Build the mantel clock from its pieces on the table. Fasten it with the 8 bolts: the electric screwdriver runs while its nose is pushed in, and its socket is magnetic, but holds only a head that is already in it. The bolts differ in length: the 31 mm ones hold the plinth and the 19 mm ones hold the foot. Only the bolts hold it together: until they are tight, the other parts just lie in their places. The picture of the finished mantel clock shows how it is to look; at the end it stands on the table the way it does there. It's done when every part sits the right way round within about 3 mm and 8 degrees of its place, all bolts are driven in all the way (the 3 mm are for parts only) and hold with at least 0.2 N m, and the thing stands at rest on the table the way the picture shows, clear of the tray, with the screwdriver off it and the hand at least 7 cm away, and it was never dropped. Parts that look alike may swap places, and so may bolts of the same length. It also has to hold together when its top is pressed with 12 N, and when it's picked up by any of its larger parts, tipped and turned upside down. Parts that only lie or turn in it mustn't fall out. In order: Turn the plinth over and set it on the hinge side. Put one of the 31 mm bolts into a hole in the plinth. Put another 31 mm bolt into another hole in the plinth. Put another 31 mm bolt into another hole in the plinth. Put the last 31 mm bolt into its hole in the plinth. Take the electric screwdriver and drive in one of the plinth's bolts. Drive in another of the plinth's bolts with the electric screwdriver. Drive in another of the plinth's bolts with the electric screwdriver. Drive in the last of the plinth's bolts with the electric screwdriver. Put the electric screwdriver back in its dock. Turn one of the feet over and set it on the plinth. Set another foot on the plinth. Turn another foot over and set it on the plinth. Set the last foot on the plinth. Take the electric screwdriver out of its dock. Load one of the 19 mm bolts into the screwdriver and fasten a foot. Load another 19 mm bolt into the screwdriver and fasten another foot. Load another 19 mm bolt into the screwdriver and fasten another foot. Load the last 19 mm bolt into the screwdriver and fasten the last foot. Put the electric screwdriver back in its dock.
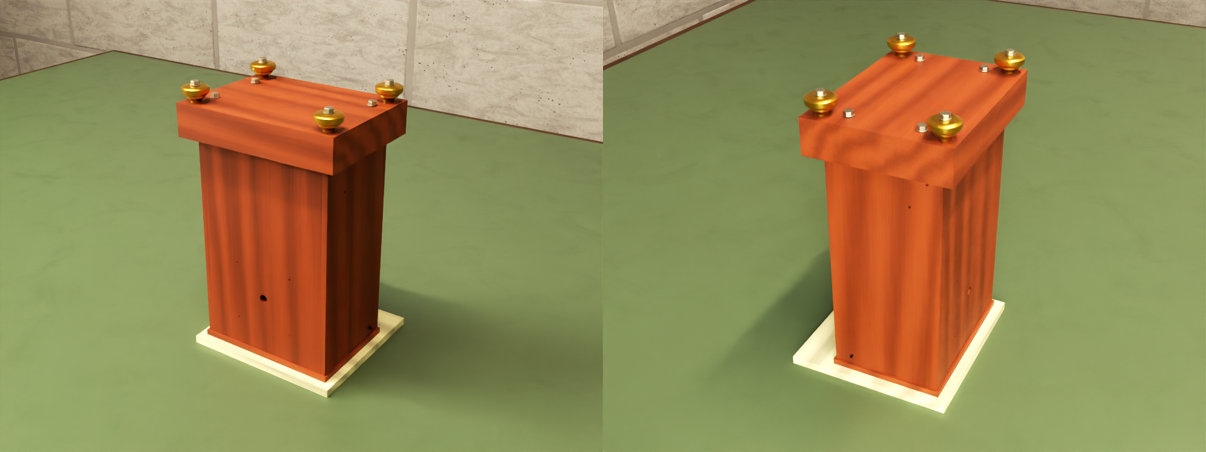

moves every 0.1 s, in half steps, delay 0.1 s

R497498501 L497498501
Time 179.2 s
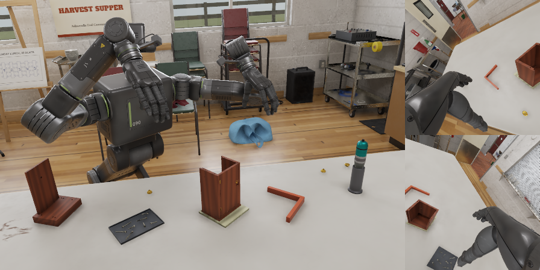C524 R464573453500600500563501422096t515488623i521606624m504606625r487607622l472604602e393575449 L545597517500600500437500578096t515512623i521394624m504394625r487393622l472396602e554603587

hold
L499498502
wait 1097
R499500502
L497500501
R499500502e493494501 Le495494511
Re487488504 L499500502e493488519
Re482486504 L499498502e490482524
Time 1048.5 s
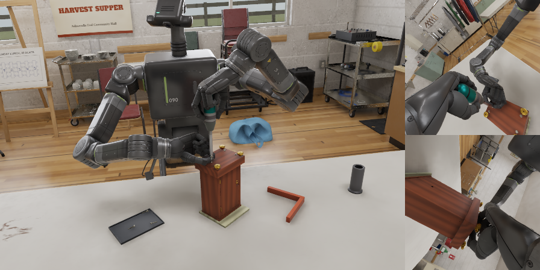C524 R504617460587520454547500588000t518541606i519553607m506545563r489543556l478542551e395626505 L503581461492600498598508516027t516472624i524430625m506429625r490457556l478458551e571583508

L501498503
L501498503
hold
L499498502
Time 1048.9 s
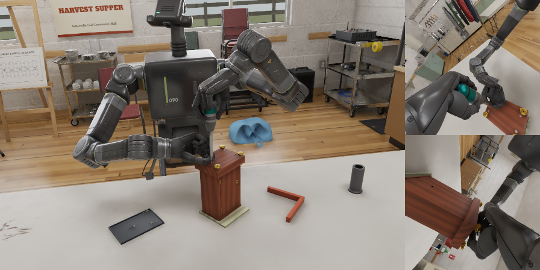C524 R504617460587520454547500588000t518541606i519553607m506545563r489543556l478542551e395626505 L503582461492600498598508516027t516472624i524430625m506429625r490457556l478458551e571584508

hold
L499498502
hold
L499498502
hold
L501500503
hold
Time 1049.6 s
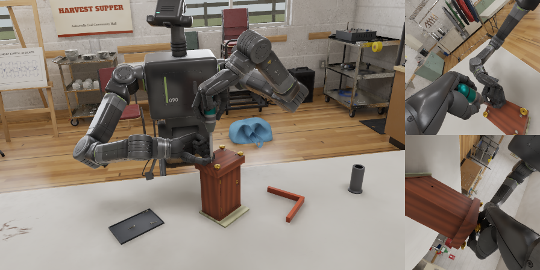C524 R504617460587520454547500588000t518541606i519553607m506545563r489543556l478542551e395626505 L503582461492600498598508516027t516472624i524430625m506429625r490457556l478458551e571584508

hold
L499498502
L498500504
hold
L501496503
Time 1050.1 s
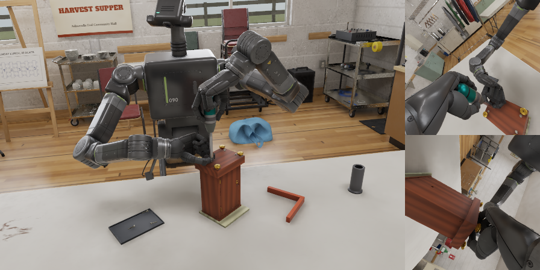C524 R504617460587520454547500588000t518540606i519553607m506545563r489543556l478542551e395626505 L503583461492600498598508516027t516472624i524430625m506429625r490457556l478458551e571584508

hold
hold
L499496502
hold
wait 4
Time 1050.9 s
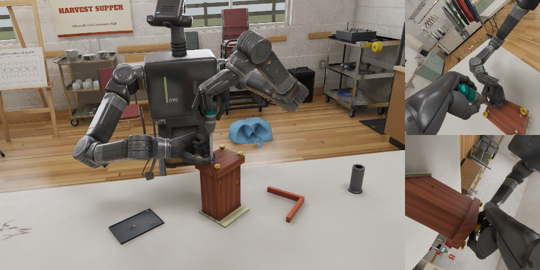C524 R504617460587520454547500588000t518541606i519553607m506545563r489543556l478542551e395626505 L503583461492600498598508516027t516472624i524430625m506429625r490457556l478458551e571584508

hold
hold
Li499507498
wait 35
L498496504500492500500
L498498504500480500500
L500498504500470500500
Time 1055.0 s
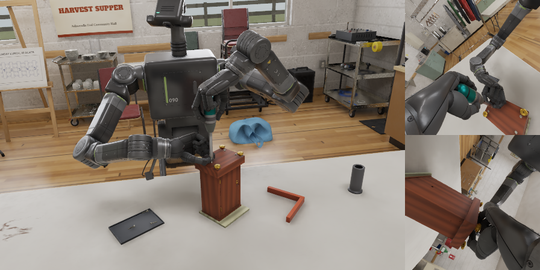C524 R504617460587520454547500588000t518541606i519553607m506545563r489543556l478542551e395626505 L503583461493600498598508520027t515472624i524430625m506429625r490457556l478458551e571584509

L500496504500468500500
L498496504500468500500t501484496
L499498502500468500500
L498498504500468500500
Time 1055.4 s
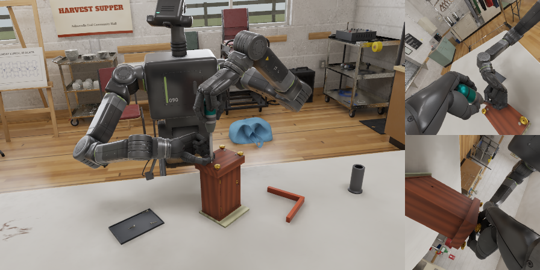C524 R504617460587520454547500588000t518541606i519553607m506545563r489543556l478542551e395626505 L503583461493600496590508543027t515472624i524430625m506429625r490457556l478458551e575584511

L498498504500466500500
L498498504498466499500
L498498504498468499500
L496498503500468500500
